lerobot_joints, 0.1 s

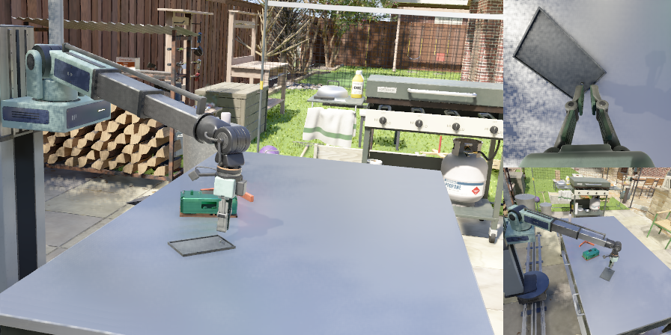R joints 31 82 211 211 -2 -85 -29, 779 -453 49, -6 0 -100, 3 100 0, 11. Torso joints 675. Base. Camera 1143 -1906 555, -20 95 -23, 98 21 5
{"j1.pos": 31.4, "j2.pos": 81.6, "j3.pos": 211.2, "j4.pos": 211.2, "j5.pos": -2.0, "j6.pos": -85.5, "j7.pos": -29.3, "grip.pos": 12, "t1.pos": 675.0, "forward.pos": 0.0, "left.pos": 0.0, "turn_left.pos": 0.0}

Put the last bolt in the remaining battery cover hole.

{"j1.pos": 32.1, "j2.pos": 81.4, "j3.pos": 210.9, "j4.pos": 210.9, "j5.pos": -0.1, "j6.pos": -81.9, "j7.pos": -25.3, "grip.pos": 12, "t1.pos": 675.0, "forward.pos": 0.0, "left.pos": 0.0, "turn_left.pos": 0.0}
